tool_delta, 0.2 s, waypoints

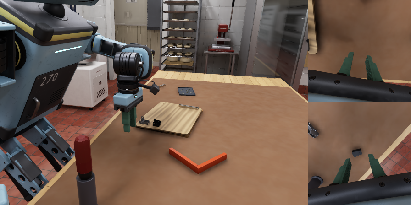R -255 360 235, 0 100 0, -82 0 -57, 44. L -75 340 694, 2 100 1, -38 1 -93, 31. Base. Camera 426, 1 35 94, 100 -2 0

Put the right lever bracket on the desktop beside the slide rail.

R500499501500500500500 L500500500
